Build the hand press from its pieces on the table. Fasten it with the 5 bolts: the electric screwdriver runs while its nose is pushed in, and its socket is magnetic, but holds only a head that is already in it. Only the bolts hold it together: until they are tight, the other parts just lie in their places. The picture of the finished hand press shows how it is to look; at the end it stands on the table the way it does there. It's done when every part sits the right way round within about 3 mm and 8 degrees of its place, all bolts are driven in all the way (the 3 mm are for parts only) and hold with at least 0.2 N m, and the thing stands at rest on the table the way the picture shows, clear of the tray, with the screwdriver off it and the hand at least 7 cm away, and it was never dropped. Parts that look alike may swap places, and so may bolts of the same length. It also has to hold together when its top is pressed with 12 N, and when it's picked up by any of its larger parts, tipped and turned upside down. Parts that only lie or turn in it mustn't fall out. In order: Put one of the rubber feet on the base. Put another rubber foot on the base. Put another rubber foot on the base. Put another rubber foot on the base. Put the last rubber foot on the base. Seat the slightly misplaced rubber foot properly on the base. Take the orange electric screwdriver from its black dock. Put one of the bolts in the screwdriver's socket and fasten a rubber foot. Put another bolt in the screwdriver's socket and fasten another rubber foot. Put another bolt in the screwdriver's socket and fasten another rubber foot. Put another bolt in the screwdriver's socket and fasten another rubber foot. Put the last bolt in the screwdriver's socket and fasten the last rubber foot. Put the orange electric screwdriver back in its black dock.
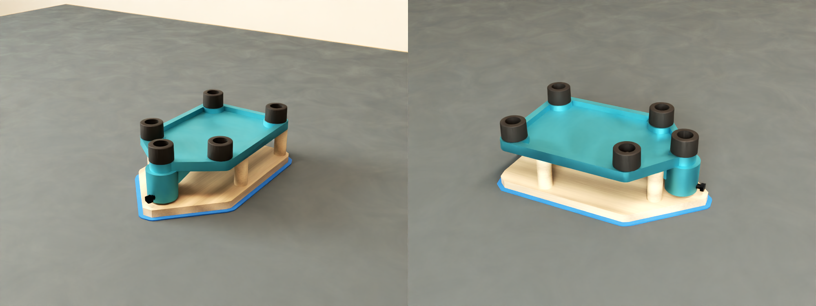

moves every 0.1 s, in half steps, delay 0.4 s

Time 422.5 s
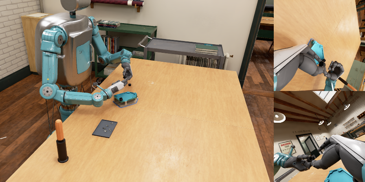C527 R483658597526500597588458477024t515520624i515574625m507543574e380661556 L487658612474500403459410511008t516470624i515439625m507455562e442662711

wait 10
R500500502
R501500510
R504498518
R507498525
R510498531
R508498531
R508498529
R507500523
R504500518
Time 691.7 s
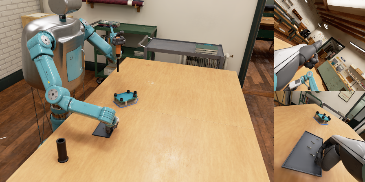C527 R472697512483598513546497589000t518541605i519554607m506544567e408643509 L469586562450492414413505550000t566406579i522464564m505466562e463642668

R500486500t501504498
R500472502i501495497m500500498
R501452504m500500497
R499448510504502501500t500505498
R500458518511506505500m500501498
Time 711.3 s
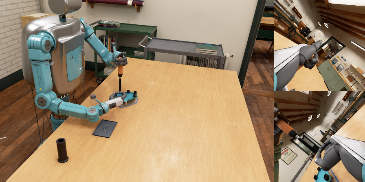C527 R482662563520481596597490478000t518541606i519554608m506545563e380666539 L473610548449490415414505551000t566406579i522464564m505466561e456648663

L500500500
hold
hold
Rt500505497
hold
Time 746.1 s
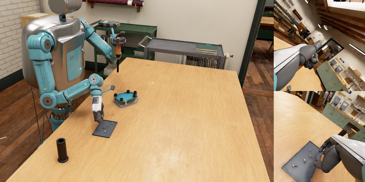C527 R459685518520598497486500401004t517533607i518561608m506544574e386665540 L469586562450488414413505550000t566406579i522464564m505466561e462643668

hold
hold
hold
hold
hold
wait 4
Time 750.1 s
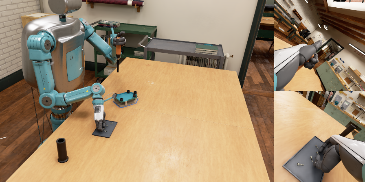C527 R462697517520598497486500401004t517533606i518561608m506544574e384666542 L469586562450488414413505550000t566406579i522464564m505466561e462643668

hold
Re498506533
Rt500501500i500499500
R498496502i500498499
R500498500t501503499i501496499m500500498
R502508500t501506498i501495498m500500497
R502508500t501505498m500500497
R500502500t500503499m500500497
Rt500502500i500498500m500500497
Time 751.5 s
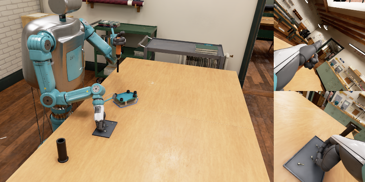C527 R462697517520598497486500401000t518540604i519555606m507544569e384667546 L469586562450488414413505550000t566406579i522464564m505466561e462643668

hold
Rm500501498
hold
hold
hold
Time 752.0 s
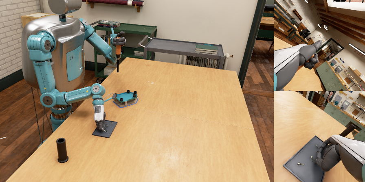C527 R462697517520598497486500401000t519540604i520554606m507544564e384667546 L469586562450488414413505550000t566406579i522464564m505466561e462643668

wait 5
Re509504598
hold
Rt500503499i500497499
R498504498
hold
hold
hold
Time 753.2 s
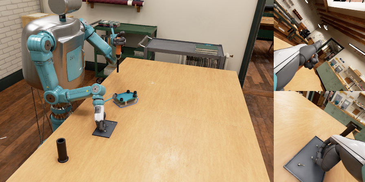C527 R462697517520598498486500401000t519541604i520554606m507545563e386667558 L469586562450488414413505550000t566406579i522464564m505466561e462643668

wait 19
R498500500
R498496500e496500484
R500492500
R500488500t500504499e499500480
R502484502
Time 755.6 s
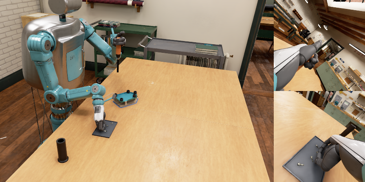C527 R462697517520598497486500401000t518540605i519554606m507545563e386667558 L469586562450488414413505550000t566406579i522464564m505466561e462643668

R500476502t501504498i501496498
R500458502
R501446506502498498500
R501456510507492491500
R500474512514488484500i500496498e481502495
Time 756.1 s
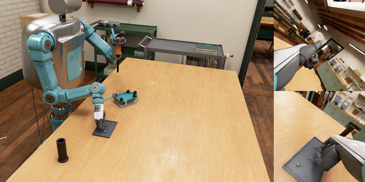C527 R462695517520598497486500401000t518541605i519554607m507545563e385667555 L469586562450488414413505550000t566406579i522464564m505466561e462643668

R497486510519486479500e467504480
R499492508521484475500e457504469
R499494510521484475500e453502466
R500492514523484475500e451498464
R500492514523484475500e450496462
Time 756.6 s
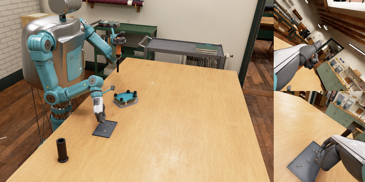C527 R462684520528596505493508401000t519541605i519554607m507545563e384667553 L469586562450488414413505550000t566406579i522464564m505466561e462643668

R502492516523482475500e448494463
R502492518523482475500e448492463
R505492522523484475500e451488466
R505492522521484475500
R505492522521484475500
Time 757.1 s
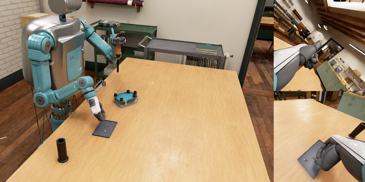C527 R463682523544586526509525404000t519541605i519554607m507545563e374667546 L469586562450488414413505550000t566406579i522464564m505466561e462643668

R505492520523482475500
R507494519523482473500
R507494519519482473500t500504498
R507492519517480474500
R509494519514480472500
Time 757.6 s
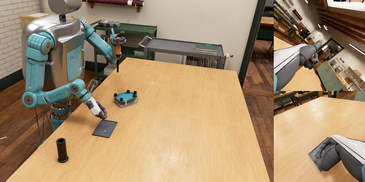C527 R465679530557565551533539414000t519541605i519554607m507545563e361664539 L469586562450488414413505550000t566406579i522464564m505466561e462643668

R508494517514480472500
R511494521514478472500
R513490522514478472500
R514490526514480472500
R514490526515480474500
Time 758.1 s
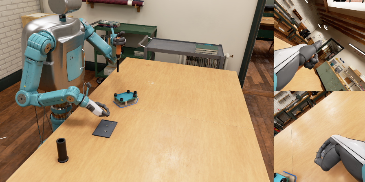C527 R467677536559543569555541427000t519541605i519554607m507545563e355662537 L469586562450488414413505550000t566406579i522464564m505466561e462643668

R514490528515478474500
R516490528515478474500
R516490528512480472500i501496498
R516488528512480472500
R518488530514478472500
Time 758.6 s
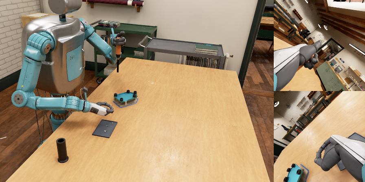C527 R470673543551517584578532447000t519541605i519554607m507545563e356660529 L469586562450488414413505550000t566406579i522464564m505466561e462643668

R518490528514478472500
R515492524514478472500
R513492520513480474500
R513490520509484481500
R515486524506490487500
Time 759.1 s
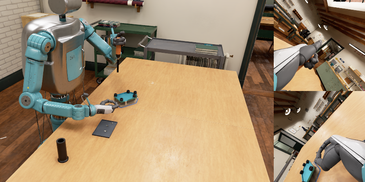C527 R474670551535495594593516466000t519541605i519554607m507545563e367664535 L469586562450488414413505550000t566406579i522464564m505466561e462643668

R518482530503494494500
R518480532
R518482528e505500493
R515486520e502496482
R512488513
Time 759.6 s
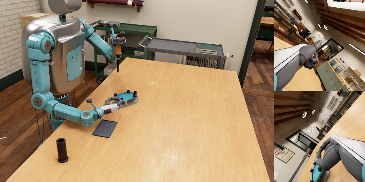C527 R477666557519481596598501480000t519541605i520554607m507545563e378666539 L469586562450488414413505550000t566406579i522464564m505466561e462643668

R507492509
R503496506
hold
R500500500
hold
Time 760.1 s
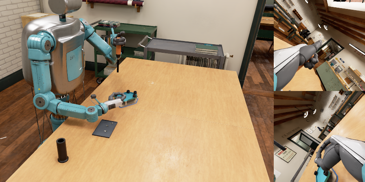C527 R481662563519481596598501481000t519541605i520554607m507545563e379665537 L469586562450488414413505550000t566406579i522464564m505466561e462643668

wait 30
R500500500500502498500 L500502498
R500500500500504498500 L503508492500498500500e505496503
R500500500497508496500 L505518481500496500500e504496501
R500500500497510496500 L508526471500494498500
R500498500497510496500 L511534464500492498500
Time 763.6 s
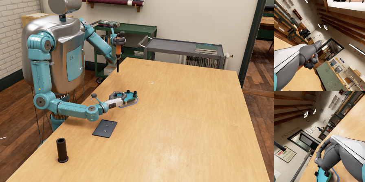C527 R482662563519481596598500481000t519541605i520554607m507545563e379665537 L469586562450488414413505550000t566406579i522464564m505466561e462643668

R500498500497508496500e491502505 L514540458500492498500
R500500500497508496500 L514542456500490500500
R498502500499506496500 L511540462500492500500
R498500500 L508536473500494498500
L506532483
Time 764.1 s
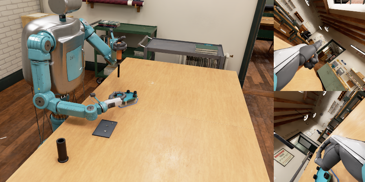C527 R482662563526483595596497473000t519541605i520554607m507545563e377666540 L472594554455488412411506545000t566406579i522464564m505466561e459645664

L503530492
L500528498
L500522500
L500514500
L500510500
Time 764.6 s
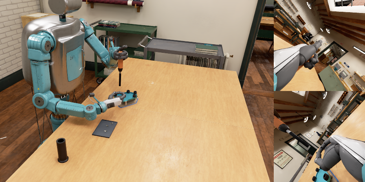C527 R482662563528482594595495471000t519541605i520554607m507545563e376666541 L474603547458487410409507541000t566406579i522464564m505466561e455649660

hold
hold
hold
hold
hold
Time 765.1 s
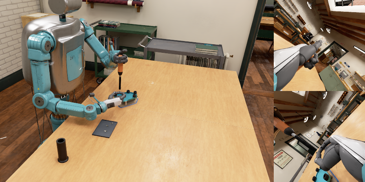C527 R482662563528482594595495471000t519541605i520554607m507545563e376666541 L474607547459487410409507541000t566406579i522464564m505466561e453650662

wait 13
Rt501504498
hold
hold
hold
hold
hold
hold
L500502500
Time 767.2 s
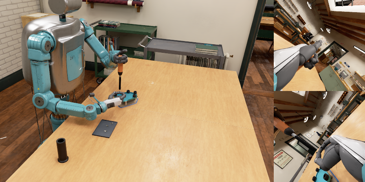C527 R482662563528482594595495471000t519541605i520554607m507545563e376666541 L474607547459487410409507541000t566406579i522464564m505466561e454650662

L500504500
L500506500
L498506500
L498506500
L498506500
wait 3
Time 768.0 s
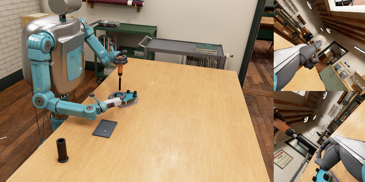C527 R482662563528482594595495471000t519541605i520554607m507545563e376666541 L474609547459487410409507541000t566406579i522464564m505466561e453650662

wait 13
L500500500
hold
L500502500
hold
hold
L500500500
hold
hold
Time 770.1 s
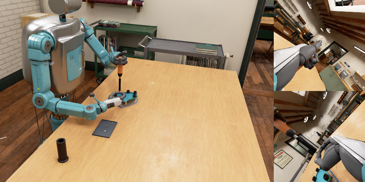C527 R482662563528482594595495471000t519541605i520554607m507545563e376666541 L474609547459487410409507541000t566406579i522464564m505466561e453651662

L500500500
hold
hold
Le489508491
hold
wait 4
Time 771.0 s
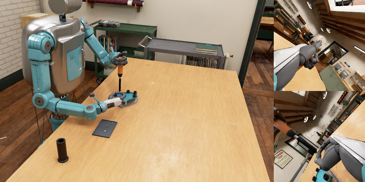C527 R482662563528482594595495471000t519541605i520554607m507545563e376667541 L474610547458487410409507541000t566406579i522464564m505466561e451652661

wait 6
L500500500
hold
L500502500
hold
L502502500
R500498500 L502502500
hold
hold
hold
hold
hold
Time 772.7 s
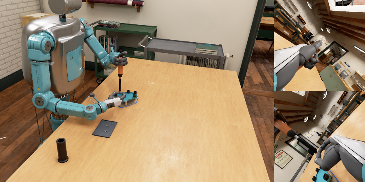C527 R482662563528482594595495471000t519541605i520553607m507545563e376666541 L474610547458487410409507541000t566406579i522464564m505466561e451652661

hold
hold
hold
hold
Le476514485
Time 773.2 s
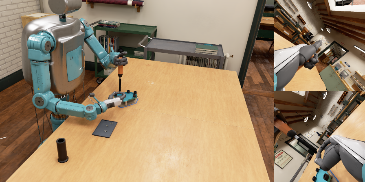C527 R482662563528482594595495471000t519541605i520554607m507545563e376666541 L475610547459488410409507541000t566406579i522464564m505466561e452652661

hold
L498500500
hold
hold
L500500500
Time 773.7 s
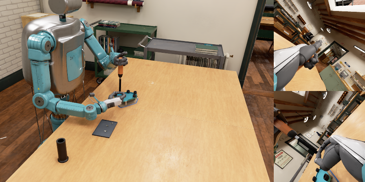C527 R482662563528482594595495471000t519541606i520553607m507545563e376666541 L474610547458487410409506541000t566406579i522464564m505466561e448653660

hold
hold
hold
L500502500
hold
L500500500
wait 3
L500498500
L500494500
L500490502
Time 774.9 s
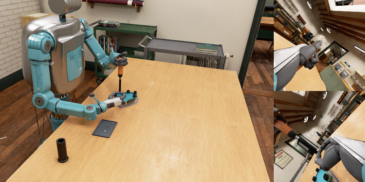C527 R482662563528482594595495471000t519541606i520553607m507545563e376666541 L475611547459488410409507541000t566406579i522464564m505466561e448653660

L498486502
R500502500 L500480500
L500480500
Rt500505497 L500480500
Rt499504498i500497499 L498488500
R500500500 L498490498
L500500500
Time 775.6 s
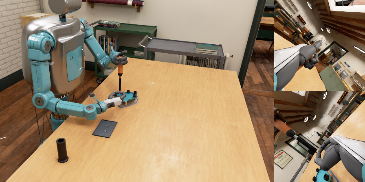C527 R482662563528483594595495471000t520542605i520553607m507545563e376666541 L475608548459487410409507541000t566406579i522464564m505466561e449653658

hold
Ri501496499
hold
Rt500505497
Ri500496498
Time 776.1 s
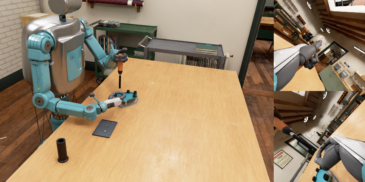C527 R482662563528482594595495471000t519542606i519552606m507545563e376666541 L475606548459487410409507541000t566406579i522464564m505466561e449653658

hold
hold
hold
hold
L500496500
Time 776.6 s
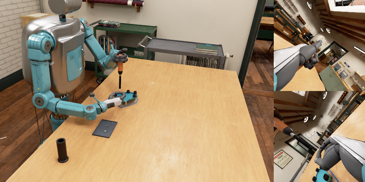C527 R482662563528482594595495471000t519542606i519551607m507545563e376666541 L475606548459487410409507541000t566406579i522464564m505466561e449653658

L500490500
R497500494t500505497i501497498 L498486502
R489500481t500500499i500501500m500499503 L497486508500502500500
R484500468t499494501i499507501m500499507 L493494521500504500500
R481500462t499491502i498509501m500498508 L486510544502510500500
R484500468t499492501i499508501m500500505 L480524563502514500500
R490500483 L478528574500516500500
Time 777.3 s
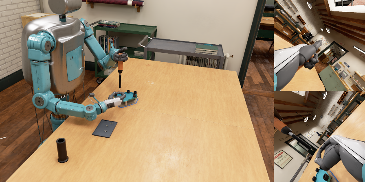C527 R481662561528482594595495471000t519542606i520552607m507544564e376666540 L474604548458487410409506541000t566406579i522464564m505466561e449652658

R497500494m500500502 L476530572500518500500
Rm500500502 L475530570500518498500
Rm500500503 L477530570500518498500
L481530569500516500500e510462591
L483528565502514500500
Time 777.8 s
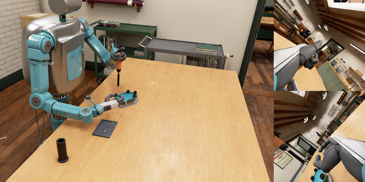C527 R478662555528482594595495471004t517533607i518561608m507543571e373666538 L469609564448487415414506551000t566406580i522464564m505466561e453651678

L480526549500512500500
L486526534500510500500
L493530519
L497532510
L499530504
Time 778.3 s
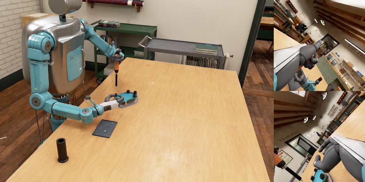C527 R478662555528482594595495471005t517533607i518561608m507543574e374666538 L463617580438487423422506562000t566406580i522464564m505466561e452646698

L498524500
L500518498
L500512500500500498500
hold
L500500500
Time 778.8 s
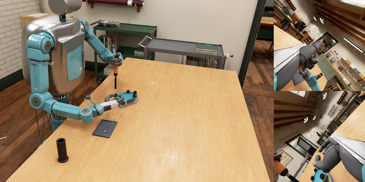C527 R478662555528482594595495471005t517533607i518561608m507543574e374666538 L462624583436486424423506564000t566406580i522464564m505466561e445651698

hold
hold
hold
hold
hold
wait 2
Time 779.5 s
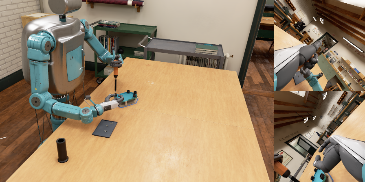C527 R478662555528482594595495471005t517533607i518561608m507543574e374666538 L462626583436486424423507564000t566406580i522464564m505466561e443653697

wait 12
L500502500
L500504500
L500506500
L500508502
L500510502
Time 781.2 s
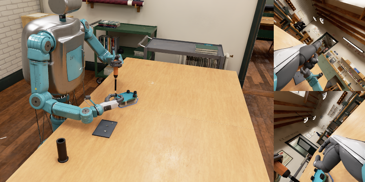C527 R478662555528482594595495471005t517533607i518561608m507543574e374666538 L462626583436487424423507564000t566406580i522464564m505466561e443653697

L500510502
L500510500
L500510500
L500508500
L500504500
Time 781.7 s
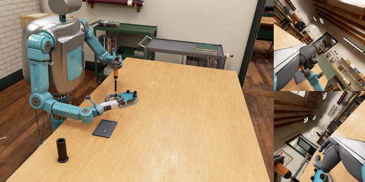C527 R478662555528482594595495471005t517533607i518561608m507543574e374666538 L462628584436486424423507564000t566406580i522464564m505466561e441654697

hold
hold
hold
hold
hold
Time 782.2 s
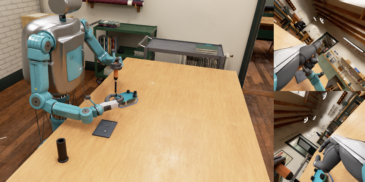C527 R478662555528482594595495471005t517533607i518561608m507543574e374666538 L462630584436486424423507564000t566406580i522464564m505466561e440655697

L500500500
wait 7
L500500500
L500502500
L500504500
hold
